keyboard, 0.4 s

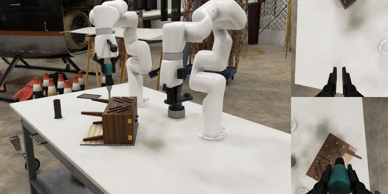R -176 284 1488, 9 98 -18, -88 0 -48, 36. L 98 354 1229, 0 100 -1, 62 1 78, 12. Camera 635, 0 27 96, 100 2 0

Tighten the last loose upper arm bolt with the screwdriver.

R> f2 w1 x9
